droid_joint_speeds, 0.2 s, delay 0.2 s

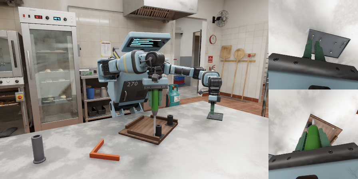R joints 128 19 -86 45 91 -98 48, 681 -221 205, 0 0 -100, -36 -93 0, 34. L joints 110 46 -85 81 83 -86 68, 589 316 48, 0 0 -100, -54 84 0, 10. Torso joints 355. Base. Camera 1323 -665 421, -87 45 -19, 46 89 -1

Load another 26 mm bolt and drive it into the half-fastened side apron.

[-0.04, 0.00, -0.01, 0.02, -0.03, 0.03, 0.01, 0.79, 0.00, 0.00, 0.00, 0.00, 0.00, 0.00, 0.00, 0.91, 0.000, 0.000, 0.000, 0.00]
